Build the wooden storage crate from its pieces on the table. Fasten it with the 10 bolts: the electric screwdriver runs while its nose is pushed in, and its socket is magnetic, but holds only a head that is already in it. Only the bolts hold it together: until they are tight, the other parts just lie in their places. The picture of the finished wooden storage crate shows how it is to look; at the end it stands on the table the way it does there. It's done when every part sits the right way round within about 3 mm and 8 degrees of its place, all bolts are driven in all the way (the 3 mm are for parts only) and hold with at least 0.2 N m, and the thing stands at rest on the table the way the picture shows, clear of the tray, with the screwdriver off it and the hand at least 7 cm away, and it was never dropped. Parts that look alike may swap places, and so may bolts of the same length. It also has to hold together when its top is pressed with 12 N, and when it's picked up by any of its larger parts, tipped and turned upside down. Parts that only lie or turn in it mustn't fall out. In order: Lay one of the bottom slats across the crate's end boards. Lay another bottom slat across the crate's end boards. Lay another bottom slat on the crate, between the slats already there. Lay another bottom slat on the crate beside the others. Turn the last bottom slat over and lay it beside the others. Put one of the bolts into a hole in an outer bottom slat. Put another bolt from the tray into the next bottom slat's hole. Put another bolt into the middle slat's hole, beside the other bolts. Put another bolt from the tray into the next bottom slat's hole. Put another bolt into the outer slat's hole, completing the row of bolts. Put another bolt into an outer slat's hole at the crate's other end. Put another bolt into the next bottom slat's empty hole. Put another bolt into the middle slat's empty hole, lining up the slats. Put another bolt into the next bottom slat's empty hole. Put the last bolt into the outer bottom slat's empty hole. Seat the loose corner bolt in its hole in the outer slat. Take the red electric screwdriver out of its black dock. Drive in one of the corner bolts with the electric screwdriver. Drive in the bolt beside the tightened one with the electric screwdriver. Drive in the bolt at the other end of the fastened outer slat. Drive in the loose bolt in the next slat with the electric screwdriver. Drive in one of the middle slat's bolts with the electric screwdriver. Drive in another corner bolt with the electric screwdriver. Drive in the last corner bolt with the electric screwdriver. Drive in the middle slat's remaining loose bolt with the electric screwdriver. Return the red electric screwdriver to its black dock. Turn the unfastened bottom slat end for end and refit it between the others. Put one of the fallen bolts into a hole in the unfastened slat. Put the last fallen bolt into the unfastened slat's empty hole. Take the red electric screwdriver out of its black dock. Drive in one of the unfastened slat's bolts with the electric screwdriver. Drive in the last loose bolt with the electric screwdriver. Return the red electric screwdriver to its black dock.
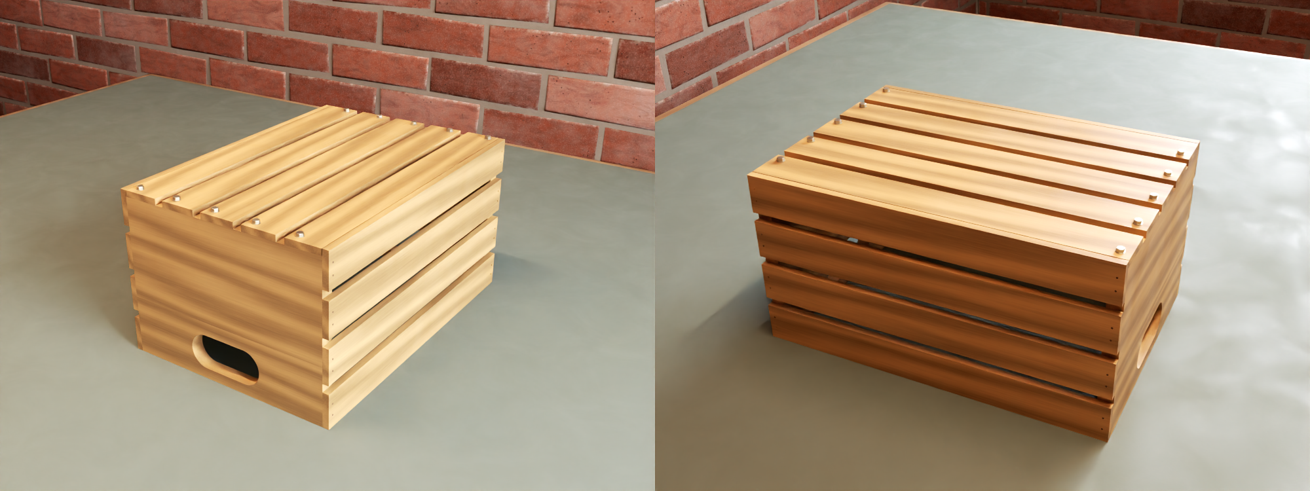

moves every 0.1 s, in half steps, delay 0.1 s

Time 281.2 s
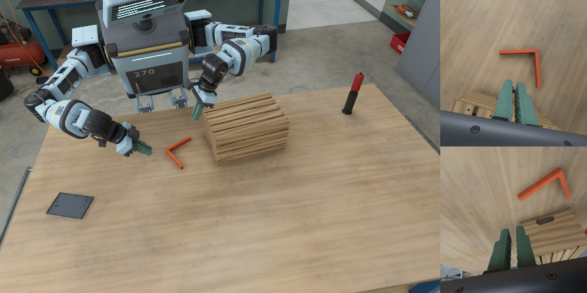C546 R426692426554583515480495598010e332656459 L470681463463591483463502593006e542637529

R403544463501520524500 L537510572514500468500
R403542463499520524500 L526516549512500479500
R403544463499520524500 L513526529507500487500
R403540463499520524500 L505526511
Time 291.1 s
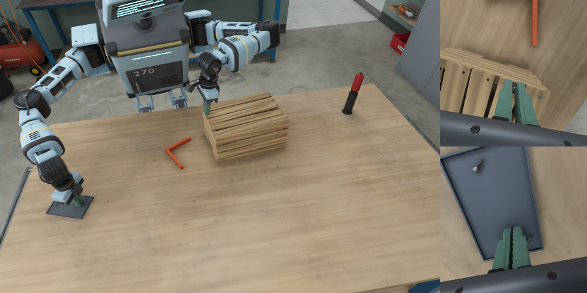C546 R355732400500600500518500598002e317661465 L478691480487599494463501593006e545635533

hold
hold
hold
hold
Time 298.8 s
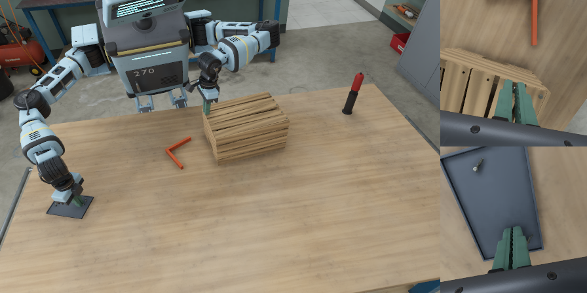C546 R355732400500600500518500598002e317661465 L478691480487599494463501593006e545635533

L500502502
L498504502
hold
L498504502
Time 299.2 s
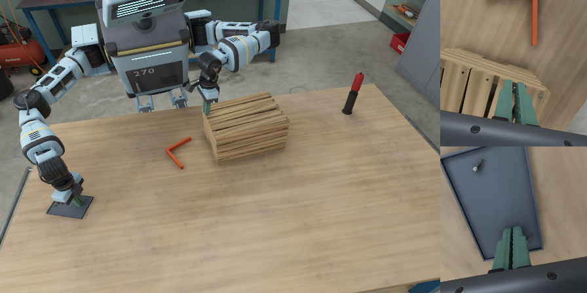C546 R355732400500600500518500598002e317661465 L478691480487599493462502593006e545635533

hold
hold
hold
hold
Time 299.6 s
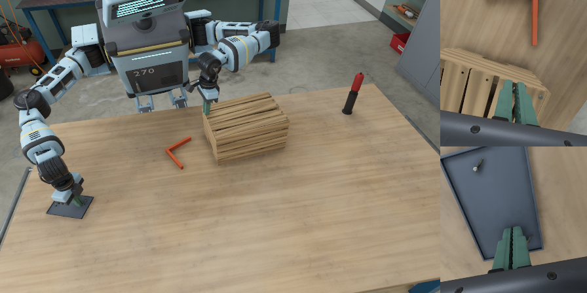C546 R355732400500600500518500598002e317661465 L478692480487599493462502593006e545635533

hold
hold
hold
hold
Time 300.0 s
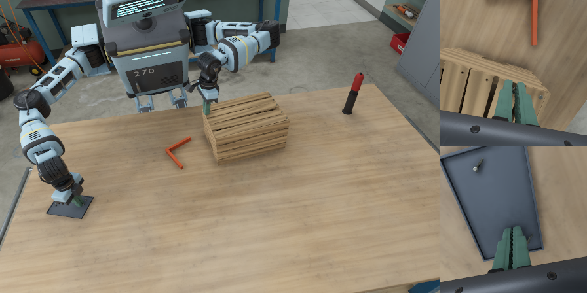C546 R355732400500600500518500598002e317661465 L478692480487599493462502593006e545635533

hold
hold
hold
hold
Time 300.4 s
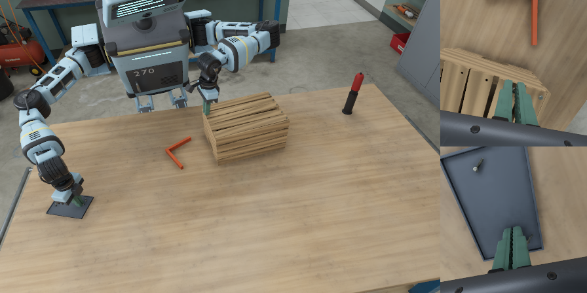C546 R355732400500600500518500598002e317661465 L478692480487599493462502593006e545635533

hold
hold
hold
hold
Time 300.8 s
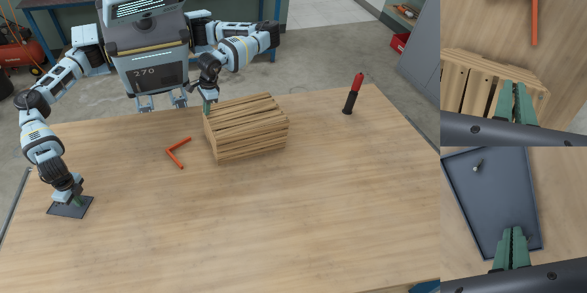C546 R355732400500600500518500598002e317661465 L478692480487599493463502593006e545635533

hold
hold
hold
hold
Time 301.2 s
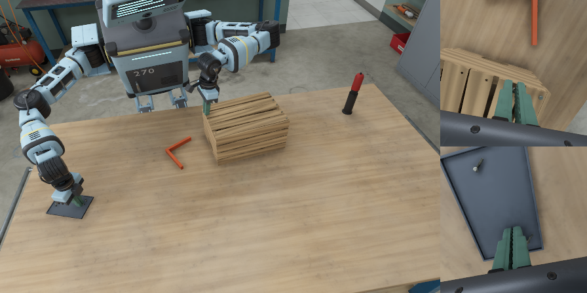C546 R355732400500600500518500598002e317661465 L478692480487599493463502593006e545636533

hold
hold
hold
hold
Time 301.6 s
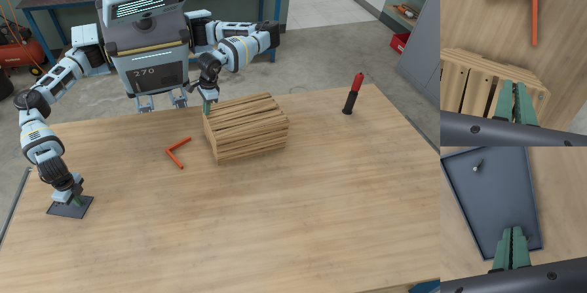C546 R355732400500600500518500598002e317661465 L478692480487599493463502593006e545636533

hold
hold
hold
hold
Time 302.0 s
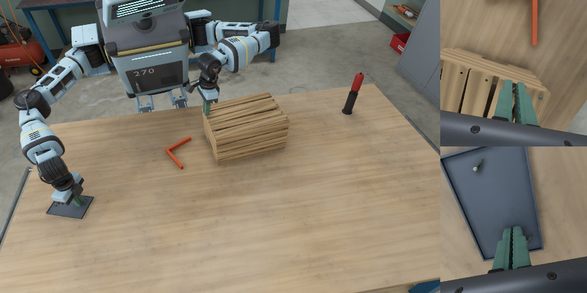C546 R355732400500600500518500598002e317661465 L478692480487599493463501593006e545636533

hold
hold
hold
hold
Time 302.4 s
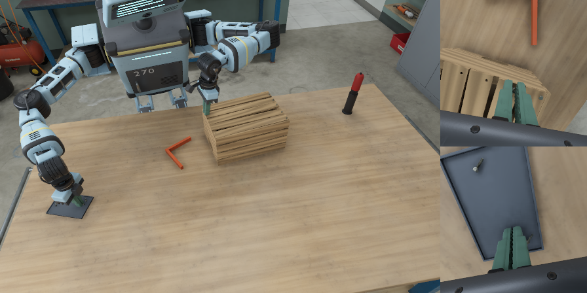C546 R355732400500600500518500598002e317661465 L478692480487599493463501593006e545636533

hold
hold
hold
hold
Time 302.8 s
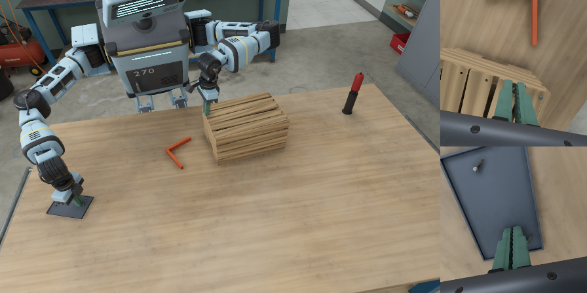C546 R355732400500600500518500598002e317661465 L478692480487599493463501593006e545636533

L500498500502500500514
L500498500502500500510e498492500
Re500496500 L500498500
hold
